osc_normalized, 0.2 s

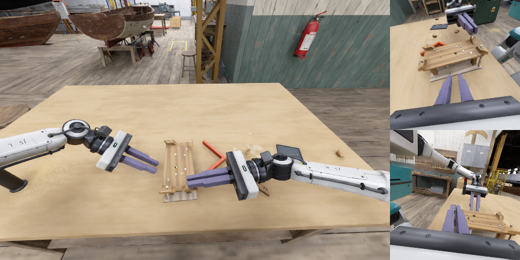R 344 1 874, -9 99 -11, 100 9 0, 6. L 441 140 804, -7 -76 -64, -100 9 0, 20. Base. Camera 153 -3 1255, 73 -2 -68, -3 -100 0

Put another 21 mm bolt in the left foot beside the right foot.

[0.000, 0.000, -0.013, 0.000, 0.000, 0.000, 1.00, 0.000, 0.000, 0.000, 0.000, 0.000, 0.000, 0.68, 0.000, 0.000, 0.000]
